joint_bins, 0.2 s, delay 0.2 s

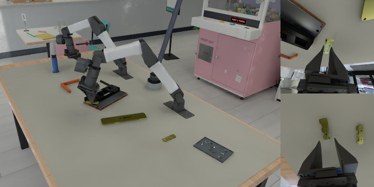R joints -50 36 76 73 96 -53, 261 -624 48, -14 0 -99, -6 100 1, 42. L joints 28 38 65 58 82 -17, 475 70 70, 22 -27 -94, 73 69 -3, 19. Camera 965 1171 723, -52 -72 -45, -82 58 3

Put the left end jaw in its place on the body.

128 128 128 128 128 128 143 139 133 121 128 121 108 30
